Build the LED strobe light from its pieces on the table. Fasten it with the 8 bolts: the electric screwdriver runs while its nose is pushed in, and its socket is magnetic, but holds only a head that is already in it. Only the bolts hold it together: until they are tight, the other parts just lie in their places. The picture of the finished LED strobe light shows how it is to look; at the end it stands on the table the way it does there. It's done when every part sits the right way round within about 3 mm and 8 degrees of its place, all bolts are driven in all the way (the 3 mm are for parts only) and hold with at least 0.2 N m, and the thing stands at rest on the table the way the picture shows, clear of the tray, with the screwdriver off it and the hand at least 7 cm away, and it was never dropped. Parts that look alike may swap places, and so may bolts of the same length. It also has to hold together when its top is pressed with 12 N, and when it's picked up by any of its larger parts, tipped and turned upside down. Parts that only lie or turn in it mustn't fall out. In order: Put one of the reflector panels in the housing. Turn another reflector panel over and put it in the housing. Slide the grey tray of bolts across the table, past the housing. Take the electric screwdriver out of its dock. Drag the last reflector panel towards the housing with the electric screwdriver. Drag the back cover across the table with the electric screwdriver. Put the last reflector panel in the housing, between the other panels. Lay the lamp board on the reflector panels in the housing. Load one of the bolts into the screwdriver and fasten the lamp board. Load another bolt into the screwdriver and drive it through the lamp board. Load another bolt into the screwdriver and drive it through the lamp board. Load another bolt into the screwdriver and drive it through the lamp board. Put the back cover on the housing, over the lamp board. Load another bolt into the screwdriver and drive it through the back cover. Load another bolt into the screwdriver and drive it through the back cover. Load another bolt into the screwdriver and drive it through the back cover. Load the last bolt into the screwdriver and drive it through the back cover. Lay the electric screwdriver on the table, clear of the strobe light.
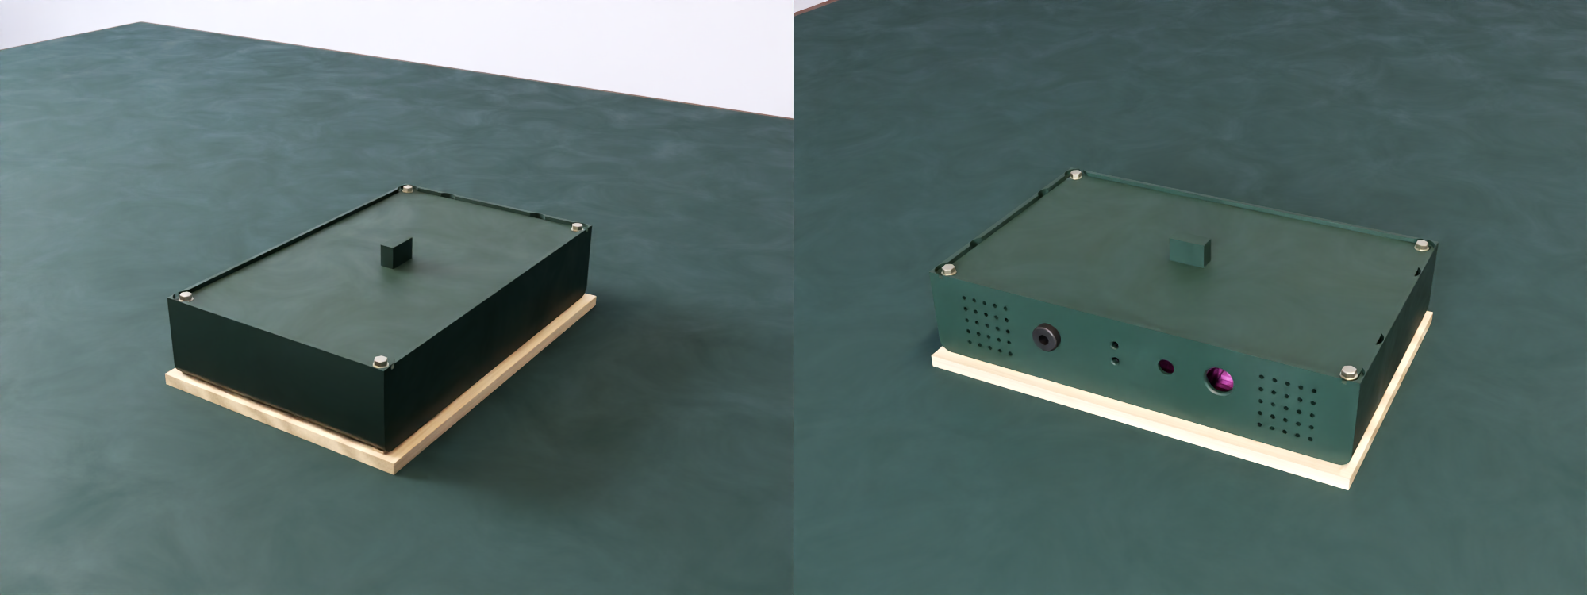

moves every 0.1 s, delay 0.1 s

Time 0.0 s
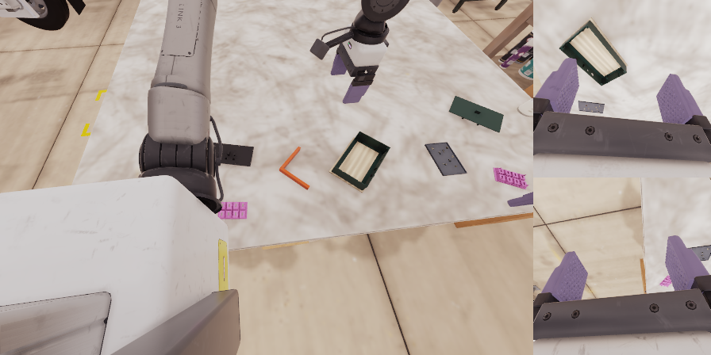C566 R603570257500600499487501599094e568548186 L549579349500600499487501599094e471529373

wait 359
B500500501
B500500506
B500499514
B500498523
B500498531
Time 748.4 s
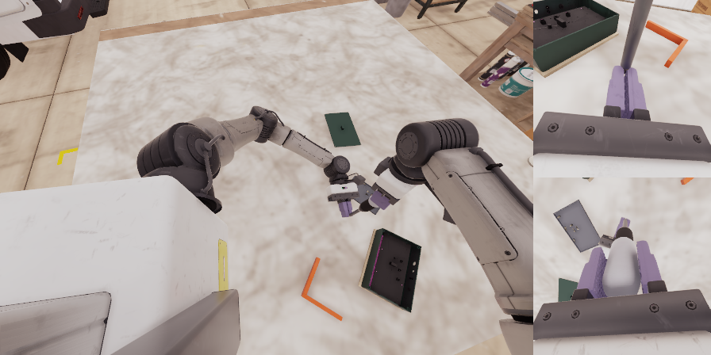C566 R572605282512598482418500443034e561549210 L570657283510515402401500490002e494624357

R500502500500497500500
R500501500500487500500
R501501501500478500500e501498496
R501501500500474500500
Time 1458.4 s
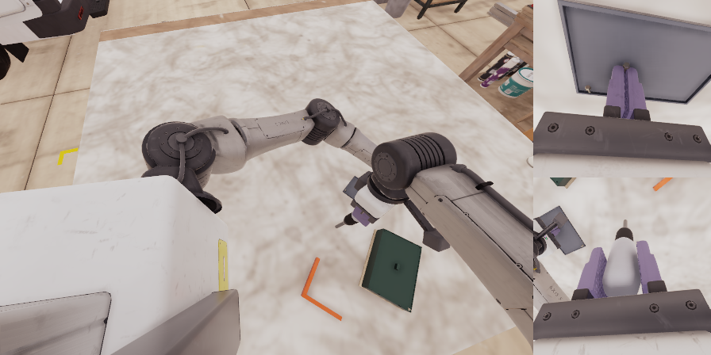C566 R558602272512597481417500444034e562540202 L608674310503600502428501569002e536600338

R510491512 L493476499491496503500
R514490516 L485477497484492506500
R517492520 L478486494477489508500
R515498517 L473494492473487510500
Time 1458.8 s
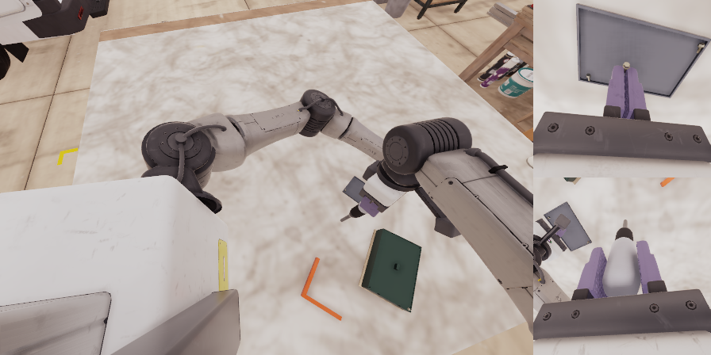C566 R564599279512598481417499444034e560541207 L602664308496598480421509560002e530598346

R509507510 L471496492472486510500
R504511504 L471495492471486510500
R501508501 L472495492471486510500
L472494493471485510500e469514518
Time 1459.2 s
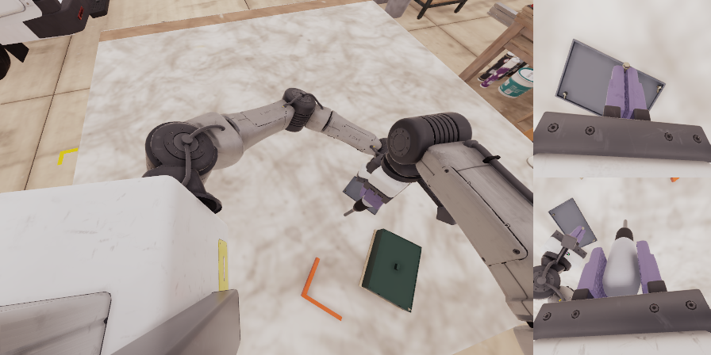C566 R566602281512598482417500444034e560544210 L591662306491583445410517540002e522603353

R500500500 L473493493471485510500
L474493493471486510500
L474492493471486510500
L475492493472486510500
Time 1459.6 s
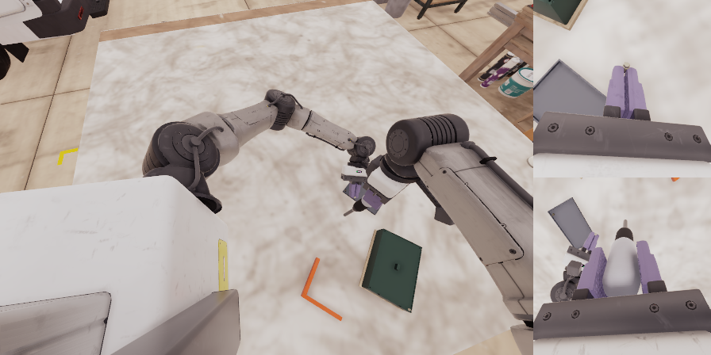C566 R566603281512598482417500444034e560544210 L580659303496553415402514513002e508609359

L476493491473487509500
L481495482477489508500
L489498469484492506500
L496500461490495503500
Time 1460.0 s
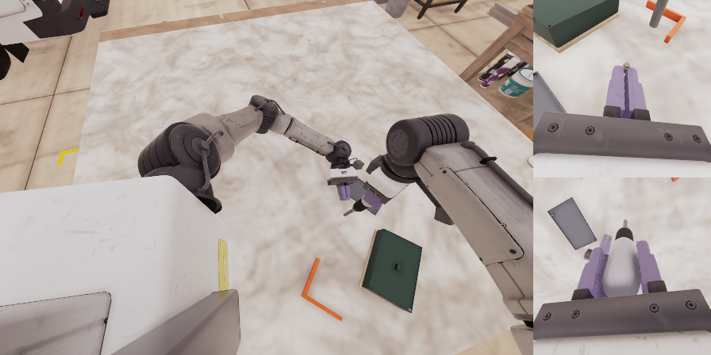C565 R566603281512598482417500444034e560544210 L571657297508520402400502492002e495617362

L501501465
L502501476e507505494
L501501489
L501501496
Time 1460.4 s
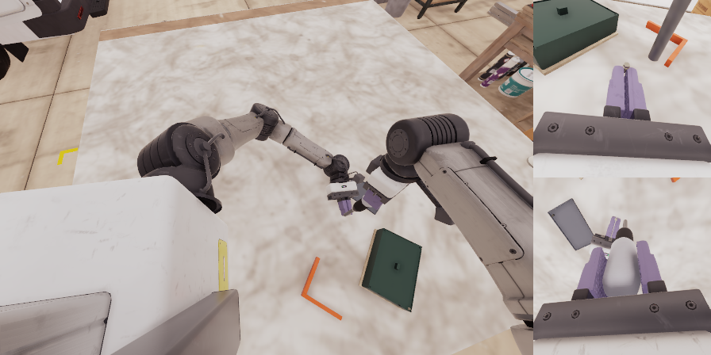C566 R566602281512598482417500444034e560544210 L571657284511514402401500489002e495622358

hold
hold
hold
hold
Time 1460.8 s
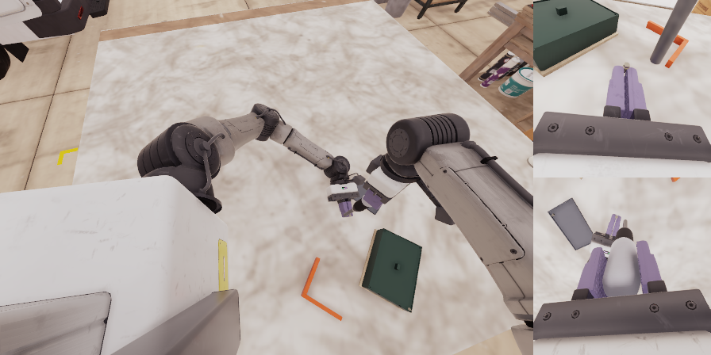C566 R566602281512598482417500444034e560544210 L571657283511514402401500489002e496622358

hold
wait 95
R504499500
R509500500
R513501501e499500501
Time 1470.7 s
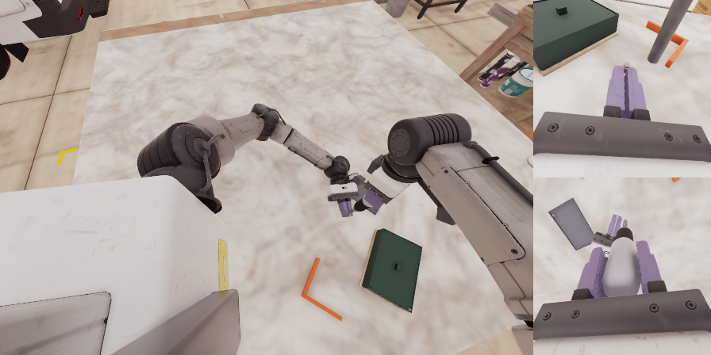C566 R567602281512598482417500444034e560544210 L571657283511514402401500489002e496622358

R514502501
R510503501
R505504501
R501504501 L500499500
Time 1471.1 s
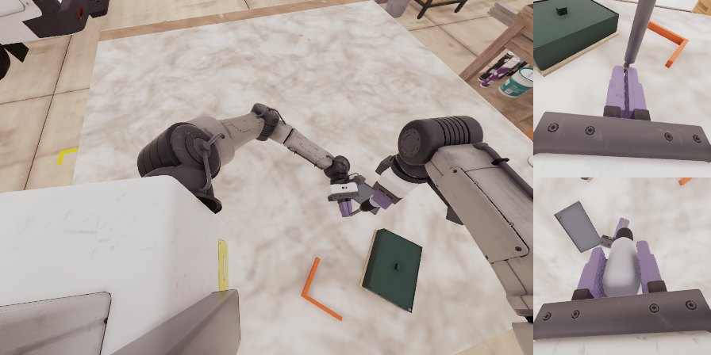C566 R572604282512598482417500444034e560546211 L571657283511514402401500489002e496622358

R500503500
R500502500
R500501500500499499500
R500501500500492499500
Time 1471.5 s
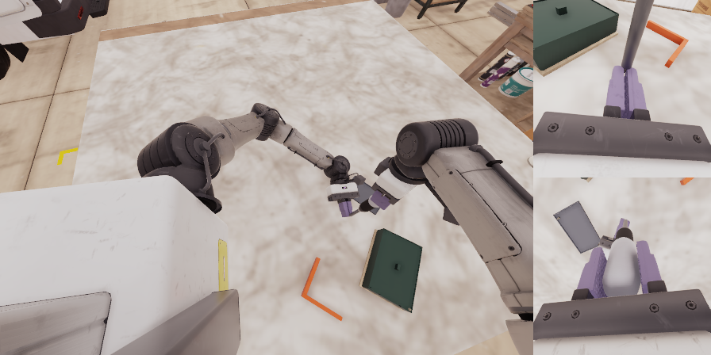C566 R572605282512598482418500443034e560546211 L571657283511515402401500489002e496622358

R500501500500481500500
R501501500500475500500
R501500501500474500500e502498494
R501500501500473500500
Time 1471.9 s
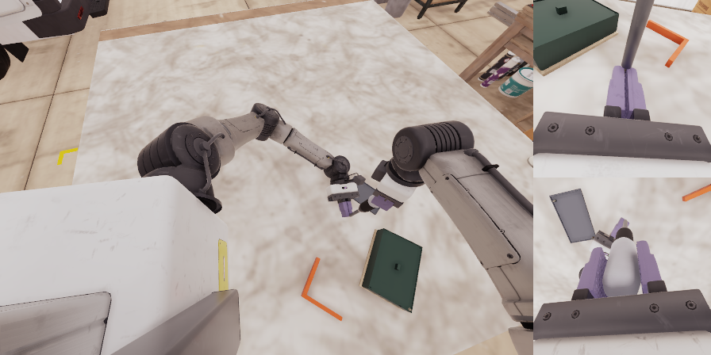C566 R572605282517598486436500423034e561546209 L571657283511515402401500489001e496622358

R501500501500473500500
R501501500500474500500
R501501500500474500500e504500492
R501501500500473500500
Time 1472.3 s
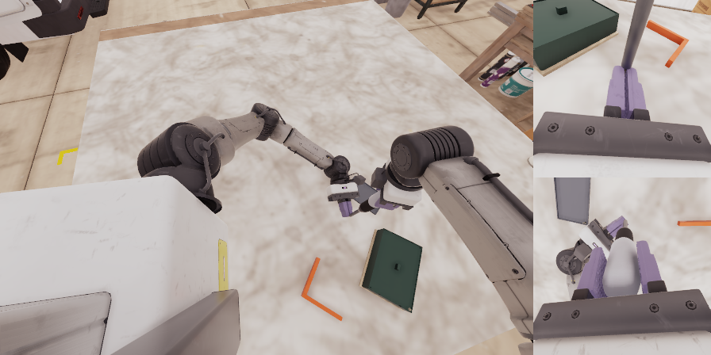C566 R573605282521598494471500404034e562546206 L571657283511515402401500489001e496622358

R500501501500473500500
R500501501500474500500
R500501501500474500500
R500501501500473500500e503502492
